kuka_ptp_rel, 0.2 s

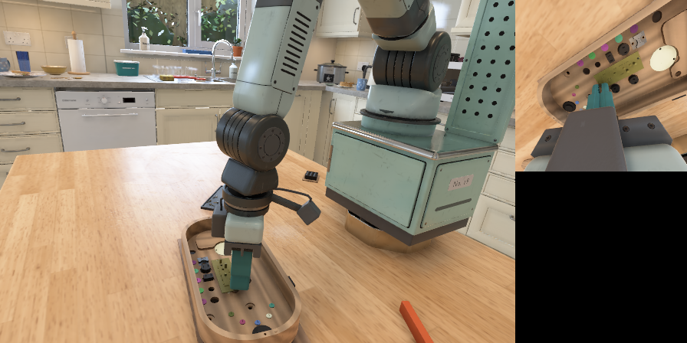R joints -15 52 -2 114 3 13 41, 420 66 48, 2 -1 -100, -49 -87 0, 5. Camera 606 414 370, -47 -81 -35, -87 48 7

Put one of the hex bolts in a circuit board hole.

PTP_REL {A1 -5.06, A2 -0.06, A3 -3.89, A4 2.70, A5 0.38, A6 -5.58, A7 2.40}
